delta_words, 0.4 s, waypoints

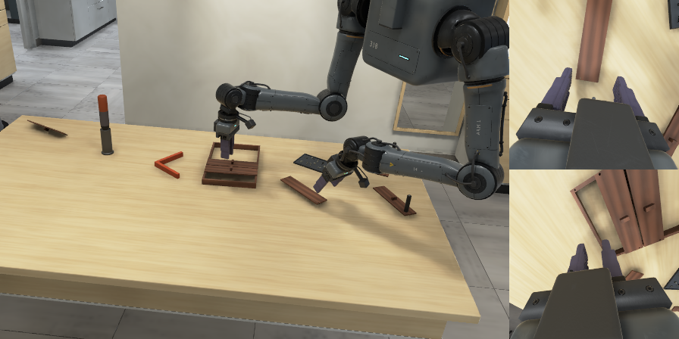R -52 764 1504, 0 100 0, 33 0 94, 26. L 286 813 1405, -30 87 40, 80 0 60, 68. Base. Camera 893, 3 48 88, 100 -6 0

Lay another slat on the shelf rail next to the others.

R right 0 L left 29 down 60 away 23
